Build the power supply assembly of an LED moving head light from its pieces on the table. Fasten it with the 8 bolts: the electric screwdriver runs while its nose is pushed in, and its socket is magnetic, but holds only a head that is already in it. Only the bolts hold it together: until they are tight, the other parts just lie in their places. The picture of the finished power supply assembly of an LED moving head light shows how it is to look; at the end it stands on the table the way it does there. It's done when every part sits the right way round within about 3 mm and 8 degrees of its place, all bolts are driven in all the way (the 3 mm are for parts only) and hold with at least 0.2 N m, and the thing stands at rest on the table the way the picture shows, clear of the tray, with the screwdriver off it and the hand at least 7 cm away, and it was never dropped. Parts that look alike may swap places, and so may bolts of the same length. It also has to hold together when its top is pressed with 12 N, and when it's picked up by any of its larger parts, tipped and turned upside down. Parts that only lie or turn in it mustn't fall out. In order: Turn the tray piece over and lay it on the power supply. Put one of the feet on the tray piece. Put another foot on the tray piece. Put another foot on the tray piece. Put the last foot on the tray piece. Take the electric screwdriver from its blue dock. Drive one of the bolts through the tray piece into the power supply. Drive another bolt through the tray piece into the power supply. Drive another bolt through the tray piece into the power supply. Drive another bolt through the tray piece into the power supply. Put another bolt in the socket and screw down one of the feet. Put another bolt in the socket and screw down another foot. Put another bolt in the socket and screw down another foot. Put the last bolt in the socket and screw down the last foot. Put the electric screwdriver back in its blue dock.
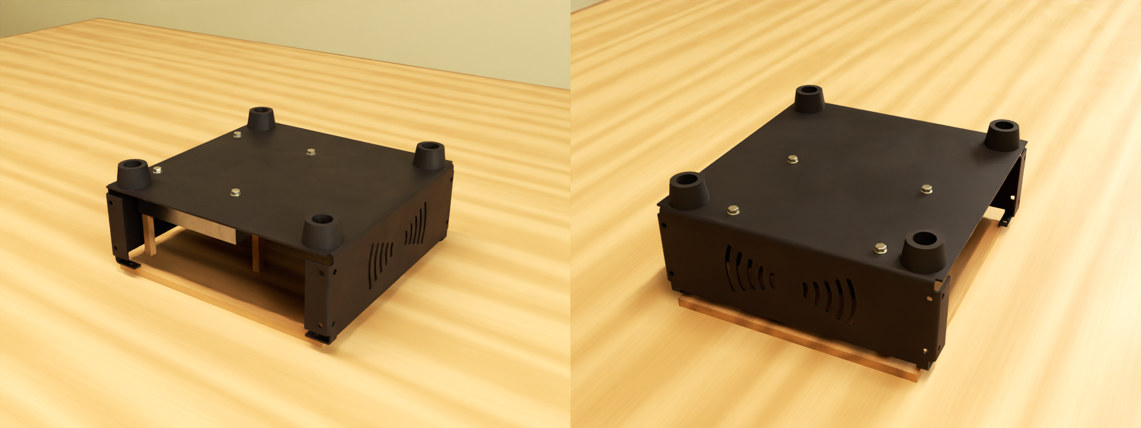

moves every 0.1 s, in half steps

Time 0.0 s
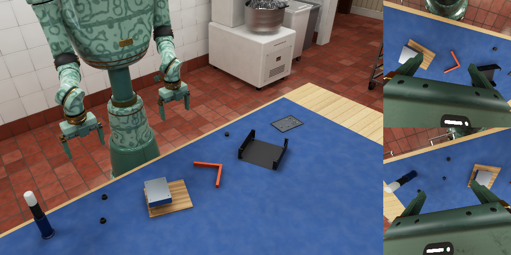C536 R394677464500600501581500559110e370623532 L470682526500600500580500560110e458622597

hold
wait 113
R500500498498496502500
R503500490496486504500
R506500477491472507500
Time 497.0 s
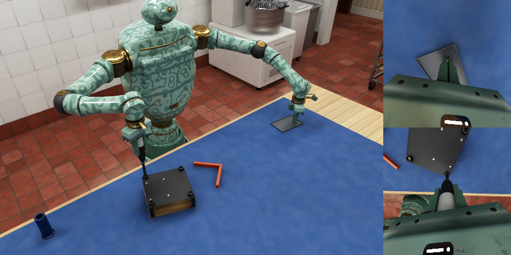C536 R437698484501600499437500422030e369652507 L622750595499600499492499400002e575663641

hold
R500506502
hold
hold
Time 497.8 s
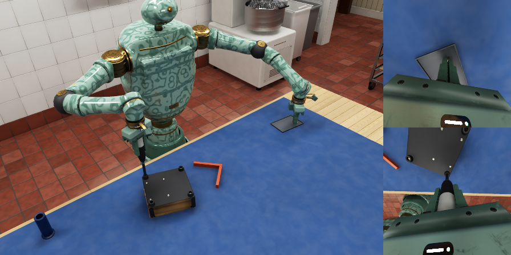C536 R437699484500600499437500422030e369652507 L622750595499600499492499400002e575663641

hold
hold
R500506502
hold
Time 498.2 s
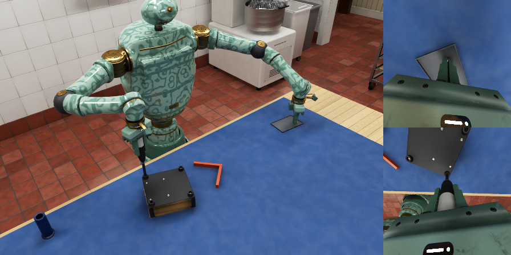C536 R437699484500600499437500422030e369652507 L622750595499600499492499400002e575663641

hold
hold
hold
Re502526502
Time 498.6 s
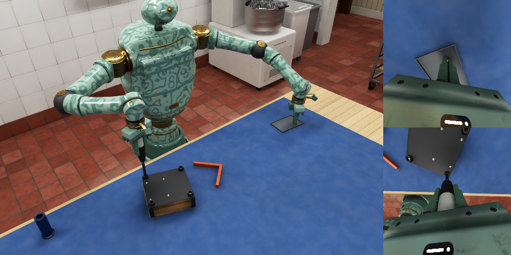C536 R437699484500600499437500422030e369652507 L622750595499600499492499400002e575663641

hold
hold
R500506502
R500508502
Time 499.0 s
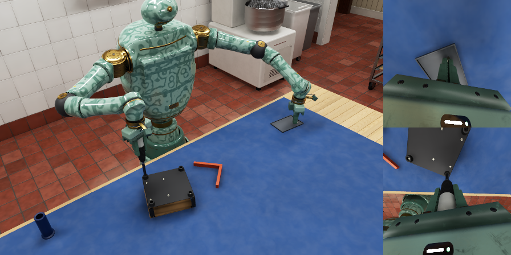C536 R437699484500600499437500422030e369655507 L622750595499600499492499400002e575663641

R500508502
R500508500
hold
R500510502
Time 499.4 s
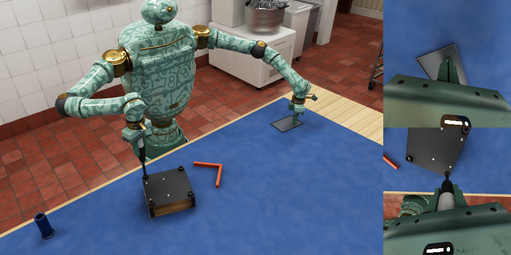C536 R437699484500600499437500422030e369655507 L622750595499600499492499400002e575663641

hold
hold
hold
hold
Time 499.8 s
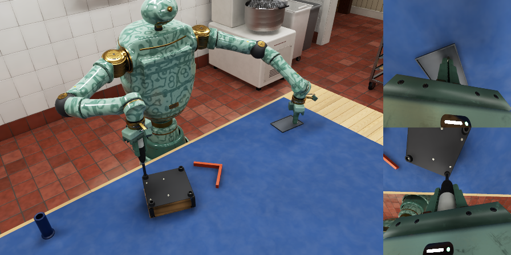C536 R437699484500600499437499422030e369655507 L622750595499600499492499400002e575663641

R500510502
hold
hold
hold
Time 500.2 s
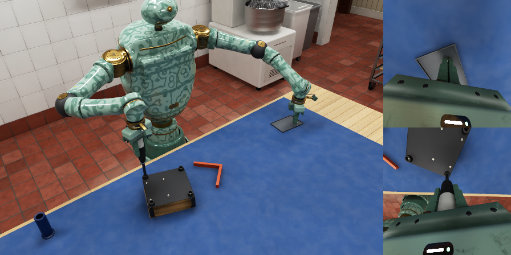C536 R437700484500600499437499422030e369655507 L622750595499600499492499400002e575663641

hold
R500510500
hold
hold
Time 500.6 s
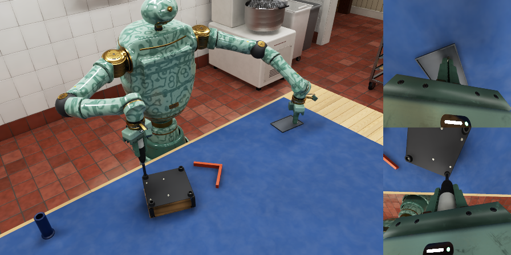C536 R437700484500600499437500422030e369655507 L622750595499600499492499400002e575663641

R500510502
hold
hold
hold
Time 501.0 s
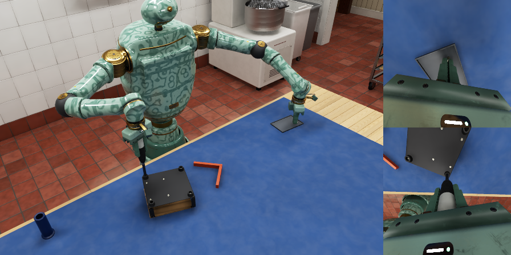C536 R437700484500600499437499422030e369655507 L622750595499600499492499400002e575663641

hold
R500510502
hold
hold
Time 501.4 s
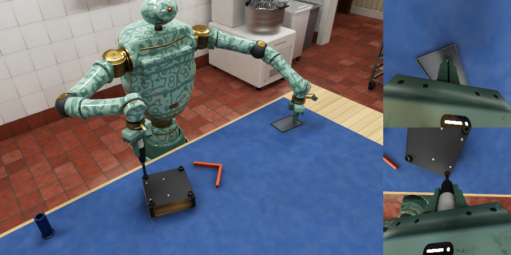C536 R437700484500600499437499422030e369656507 L622750595499600499492499400002e575663641

hold
R500512502
hold
R500510502
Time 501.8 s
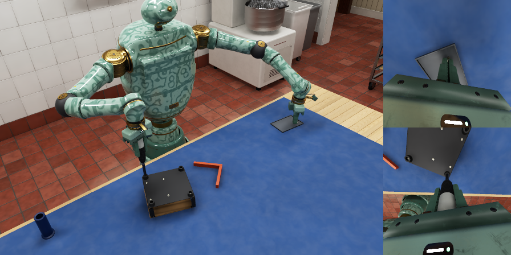C536 R437700484500600499437499422030e369656507 L622750595499600499492499400002e575663641

hold
hold
hold
hold
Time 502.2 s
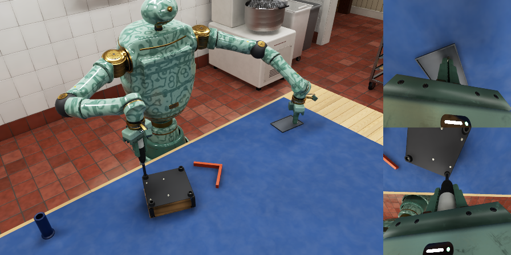C536 R437700484500600499437499422030e369656507 L622750595499600499492499400002e575663641

hold
hold
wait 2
Re500518502
hold
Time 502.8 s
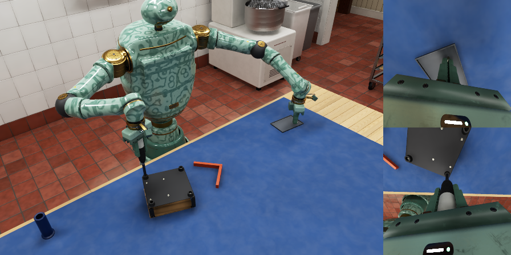C536 R437700484500600499437499422030e369657507 L622750595499600499492499400002e575663641

hold
hold
hold
hold
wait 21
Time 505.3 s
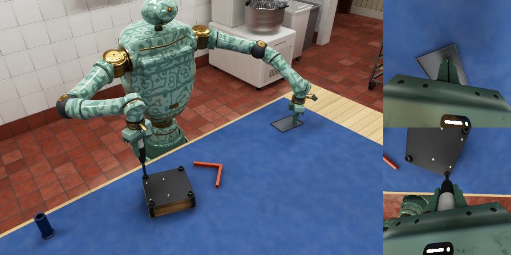C536 R437700484500600499437499422030e369657507 L622750595499600499492499400002e575663641

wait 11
R500504500 L500494502
R500494502 L498482502
R502476504 L494462497498500500500e508468519
R507458509500496500500 L487448493496504498500
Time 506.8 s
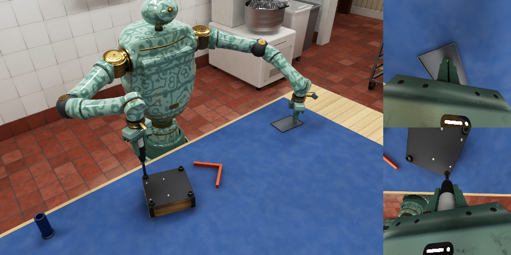C536 R438698484500600499437499422030e370656507 L621746595500600499492499400002e576660643

R526444521502490500500 L464444482488510495500
R549446535500486500500 L437450469481516492500
R567462547500480500500 L418464459475522489500
R577478554500476500500 L407478452471526485500
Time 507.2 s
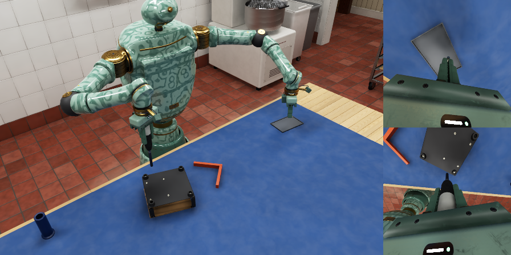C536 R447688491500600500445500416030e378652503 L610736589506599487481488403002e577653656

R582486557500472500500 L403486448466528480500
R581486557500470498500 L403486446464532478500
R580486559500468498500 L405484448465532474500
R582486559500466498500 L405482448463532470500
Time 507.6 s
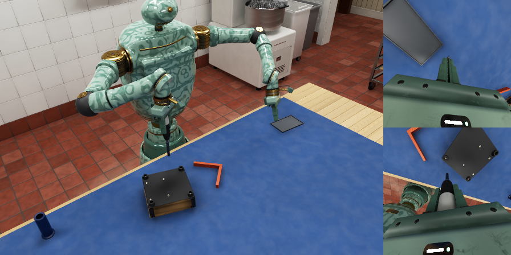C536 R464685503500600500465500406030e394650500 L590733578516591461457471415002e576653666

R584488561500464500500 L405482448461532466500
R582488561500464500500 L405482448462532464500
R582488559500464498500 L405482448464530460500e498538484
R581486557500464498500 L405482448464528458500
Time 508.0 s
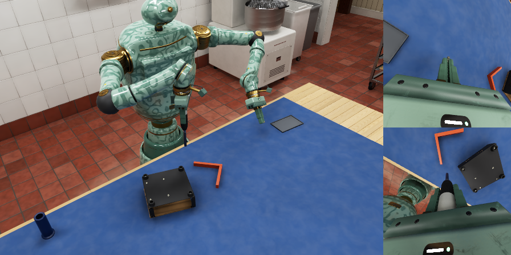C536 R482683516500600500491500400030e414649500 L570729567526571435431467436002e575659666

R582486559500466498500 L403480448464524456500
R582486559500468498500e588484527 L403478448466520456500
R582484559500468498500 L405478450468516456500
R580484559500470498500 L403478452472514457500
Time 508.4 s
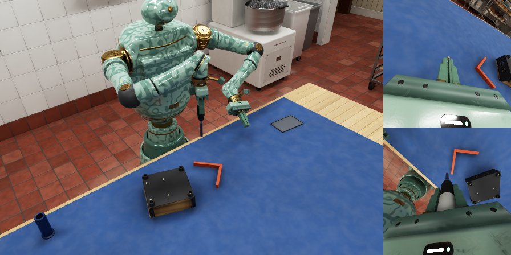C536 R500681528500600500516500401030e434646506 L549724556532544416413479455002e572673656

R577486556500474498500 L404480454474510461500e468578424
R573488552500476498500 L406480456477506465500
R562490545500482498500 L417484463483504472500
R549490535500488498500 L432486473488504481500
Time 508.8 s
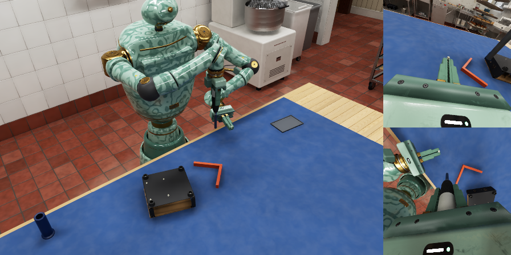C536 R515678540500600500532500405030e450645516 L530720547536521409408495462002e565689641

R533492526500492498500 L456490481493502487500
R523494514 L473494489497500494500
R512496505500498500500 L486498495
hold
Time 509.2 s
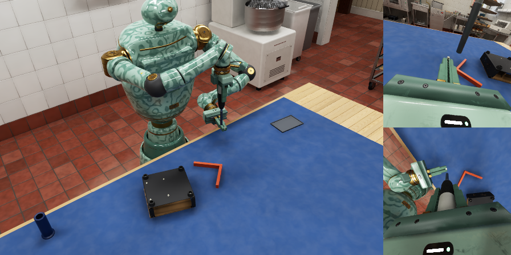C536 R520678543500600500536500407030e455644520 L523719544536516408407499463002e560693636

hold
hold
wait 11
R502498502
R506500505
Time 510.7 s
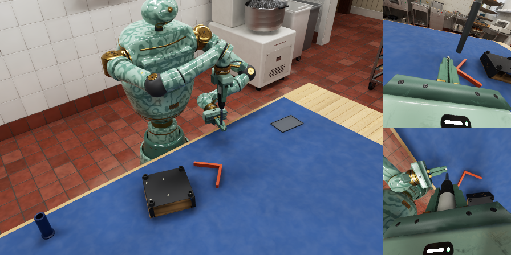C536 R520678543500600500536500407030e455644520 L523719544536516408407499463002e560693636

R511502507
R515504508
R513508507
R510512505
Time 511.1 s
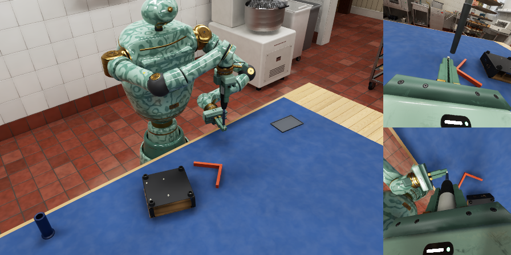C536 R523679545500600500536500407030e458645523 L523719544536516408407499463002e560693636

R504508502
hold
R500498500
R500498502
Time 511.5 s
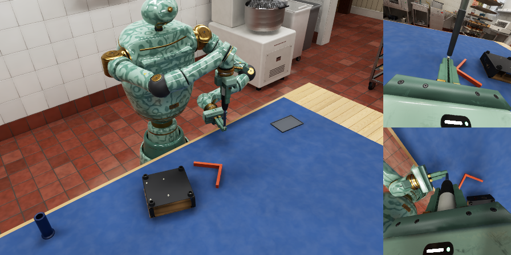C536 R524681545500600500536500407030e458647523 L523719544536516408407499463002e560693636

hold
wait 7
R498498500
R498502500
R498506502
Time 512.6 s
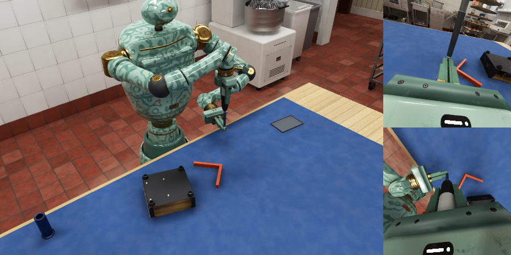C536 R524681545500600500536500407030e458647523 L523719544536516408407499463002e560693636

R500508502
R500508502
R500508502
R498510500 L500496500498500498500
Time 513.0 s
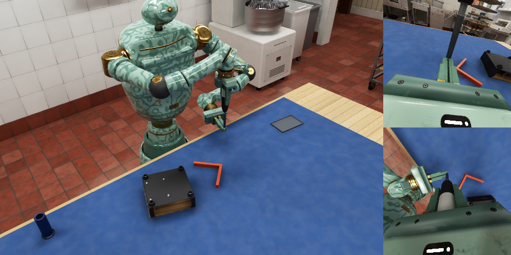C536 R524683545500600500536500407030e458648523 L523720544536517408407499463002e560693636

R498512500
R498510500 L498492500
hold
R498500504500500500500
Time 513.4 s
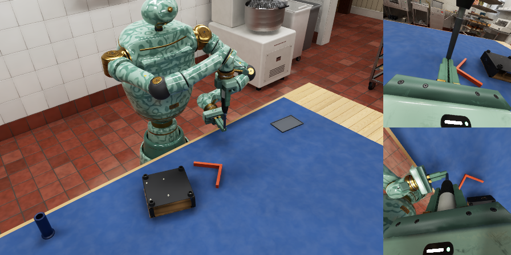C536 R524684545500600500536500407030e458649523 L523719544536516408407500463001e560693636

R498496504
R498496502
hold
hold
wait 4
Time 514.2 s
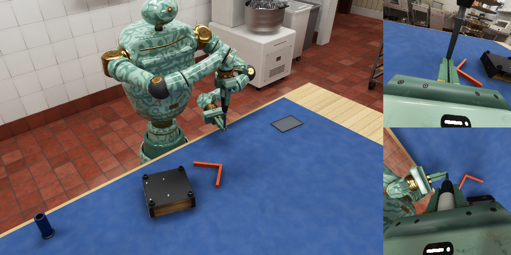C536 R524683545501600500536499407030e458649523 L523719544536516408407500463002e560693636

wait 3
R500500502
L500498500498500500500
L500498500496502500500
L500498500492502497500
L500498500488500495500
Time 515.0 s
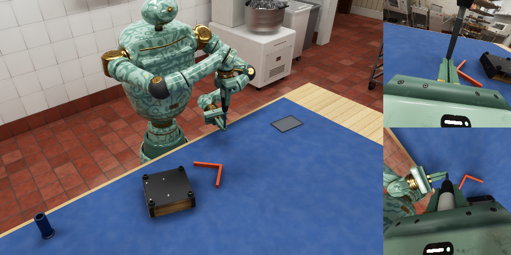C536 R524683545501600500536499407030e458649523 L523719544536512407407499464002e560693636

L500498498485498494500
L500498498485500494500
L500498500486500495500
L500498500490500495500
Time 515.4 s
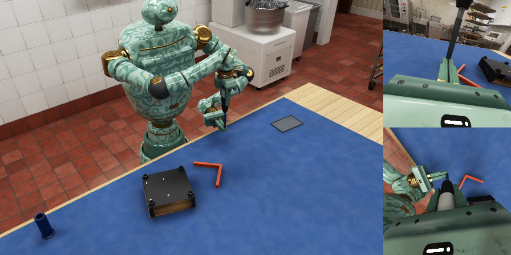C536 R524683545501600500536500407030e458649523 L523719544536500407407499464002e559696636

L500498500494500497500
Le501496494
hold
hold
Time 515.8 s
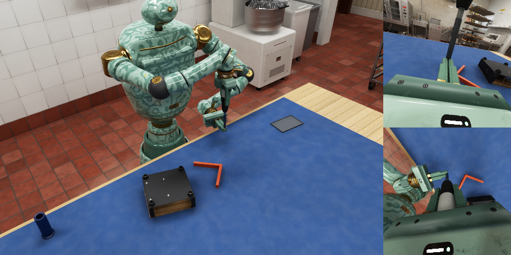C536 R524683545501600500536500407030e458649523 L523719544536499407407499464002e558695635

hold
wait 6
L498498500500500500514
R498498502 L498498500500500500513
R500496500
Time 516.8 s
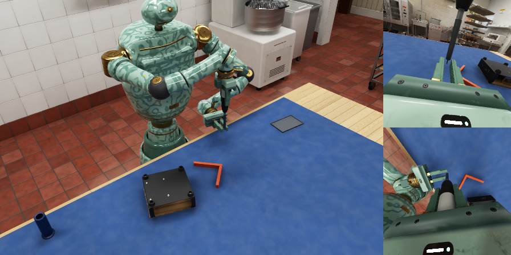C536 R524683545500600500536500407030e458649523 L523719544536499407407499464015e558695635

R500494500
hold
hold
hold
R498490500
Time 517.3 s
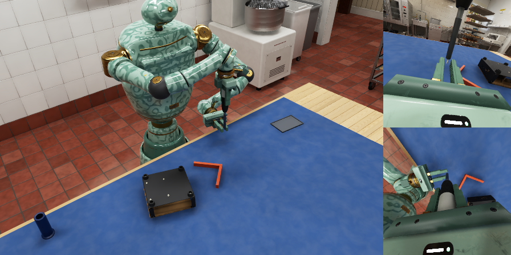C536 R524683545500600500536500407030e458649523 L523719544536499407407499464015e558695635

R498480500
R500474500
R500474502
R500480502
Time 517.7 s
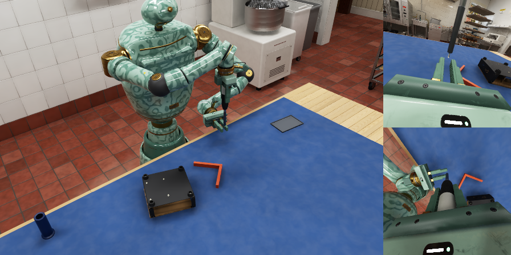C536 R524679545500600500536500407030e458645523 L523719544536499407407499464015e558695635

hold
hold
hold
hold
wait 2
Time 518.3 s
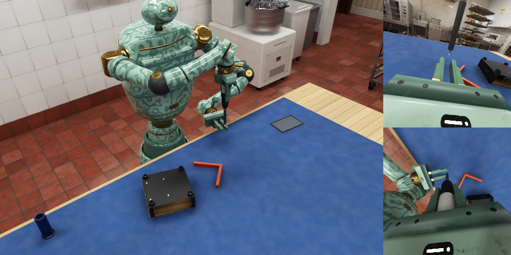C536 R524678545500600500536500407030e458644523 L523719544536499407407499464015e558695635

hold
hold
hold
hold
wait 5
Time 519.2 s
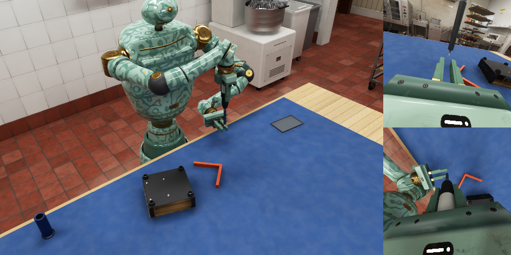C536 R524678545500600500536500407030e458644523 L523719544536499407407499464015e558695635

hold
hold
hold
hold
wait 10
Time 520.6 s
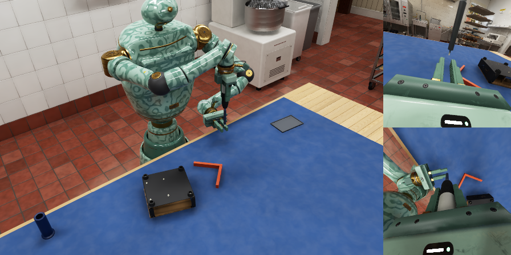C536 R524678545500600500536500407030e458644523 L523719544536499407407499464015e558695635

hold
hold
R498498500
R494498495500502500500 L497498508
R487498489500504500500 L496498518
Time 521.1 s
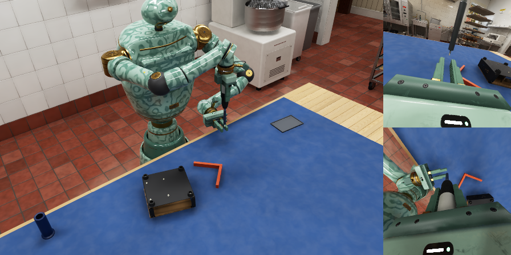C536 R524678544500600500536500407030e458644523 L523719544536499407407499464015e558695636

R477498473500506500500 L511500527
R466498460500510500500 L533500532
R454498445500518500500 L552498526
R443498432500522500500e441506454 L559498514
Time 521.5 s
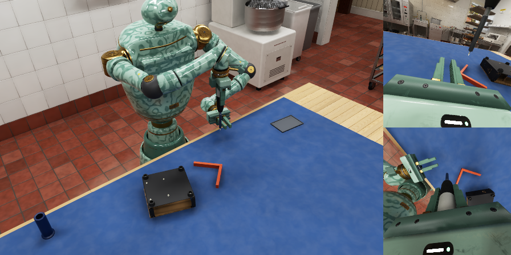C536 R517678536501600500528500404030e450645516 L529719550536499407407499464015e562692642

R438498423500528500500 L548498507
R434500421500532502500 L530500503
R434500421500534502500 L514498501
R432498420500536500500
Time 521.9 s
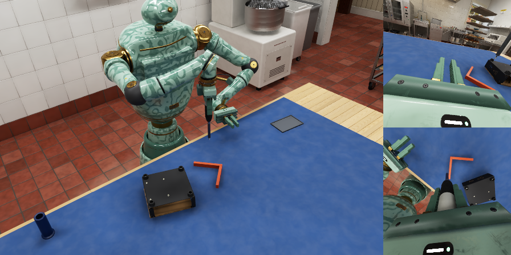C536 R504679519501600500506500400030e435645507 L537719551536499407407499464015e565688646

R432498420500540500500
R434498421500542502500
R434500421500542502500
R434498421500542500500
